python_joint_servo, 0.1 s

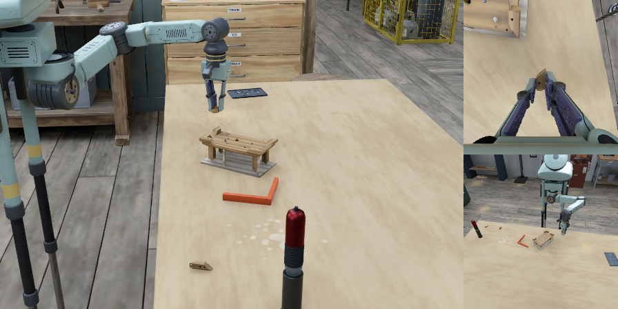R joints -71 100 80 100 78 98 86, 700 172 125, 1 0 -100, -90 45 0, 17. Torso joints 586. Base. Camera 621 -1646 760, 6 91 -41, 100 -7 0
arm.servo_j([-1.236, 1.752, 1.400, 1.739, 1.368, 1.704, 1.501])
arm.gripper.move(0.017)
torso.move(0.586)
base.move(0.000, 0.000, 0.000)

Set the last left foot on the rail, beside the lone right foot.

arm.servo_j([-1.199, 1.736, 1.385, 1.752, 1.378, 1.717, 1.777])
arm.gripper.move(0.000)
